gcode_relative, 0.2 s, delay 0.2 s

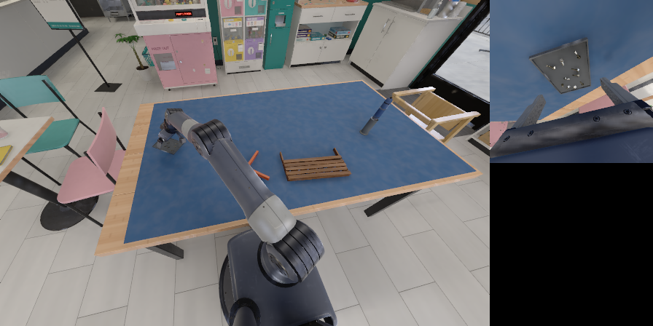R 722 421 57, 33 48 -82, -82 57 1, 110. Base. Camera 14 140 687, 59 -12 -80, -20 -98 0

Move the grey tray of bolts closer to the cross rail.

G91 G1 X1.0 Y-0.5 Z-10.0
